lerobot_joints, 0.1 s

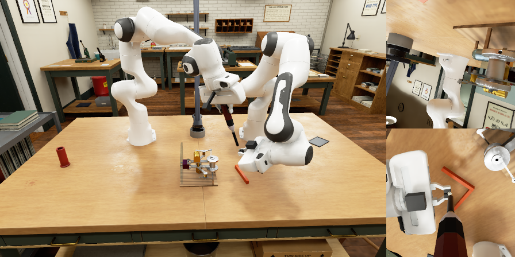R joints 21 3 25 117 17 47 80, 456 96 349, -1 34 -94, -70 -67 -23, 28. L joints -12 28 16 122 42 87 42, 462 178 148, -64 -69 -33, 76 -60 -23, 3. Camera 1300 -54 674, -90 2 -43, 2 100 -1
{"right_j1.pos": 21.0, "right_j2.pos": 2.5, "right_j3.pos": 25.4, "right_j4.pos": 117.5, "right_j5.pos": 17.5, "right_j6.pos": 47.3, "right_j7.pos": 80.5, "right_grip.pos": 35, "left_j1.pos": -11.5, "left_j2.pos": 28.3, "left_j3.pos": 16.2, "left_j4.pos": 121.6, "left_j5.pos": 42.2, "left_j6.pos": 86.9, "left_j7.pos": 42.0, "left_grip.pos": 3}

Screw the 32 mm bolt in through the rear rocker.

{"right_j1.pos": 21.0, "right_j2.pos": 2.5, "right_j3.pos": 25.4, "right_j4.pos": 117.5, "right_j5.pos": 17.6, "right_j6.pos": 47.3, "right_j7.pos": 80.4, "right_grip.pos": 0, "left_j1.pos": -11.5, "left_j2.pos": 27.1, "left_j3.pos": 16.5, "left_j4.pos": 122.0, "left_j5.pos": 42.6, "left_j6.pos": 87.3, "left_j7.pos": 42.6, "left_grip.pos": 0}
